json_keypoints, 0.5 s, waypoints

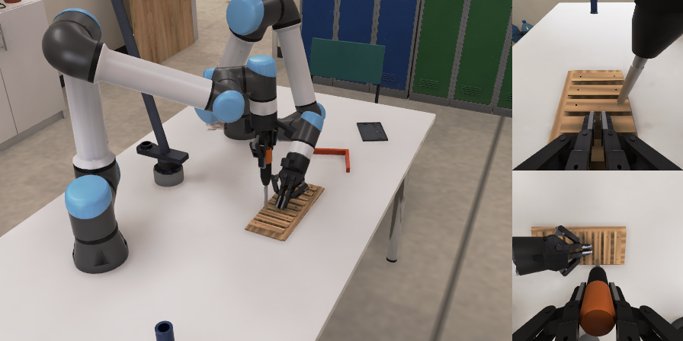R 390 -48 207, 2 0 -100, -2 -100 0, 33. L 428 -7 40, -2 -76 -64, -100 2 0, 8. Camera 1014 -1300 1013, -40 76 -52, 89 45 -2
{"right": {"points": [387.2, -47.8, 327.1, 390.7, -21.5, 207.2, 389.6, -74.1, 207.2]}, "left": {"points": [430.0, 84.9, 117.6, 414.1, -6.5, 40.2, 442.1, -7.1, 40.2]}}

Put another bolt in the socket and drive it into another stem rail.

{"right": {"points": [388.1, -49.7, 325.1, 391.4, -32.3, 205.2, 390.7, -67.0, 205.2]}, "left": {"points": [430.7, 84.7, 111.8, 413.6, -6.4, 34.3, 442.6, -7.2, 34.2]}}
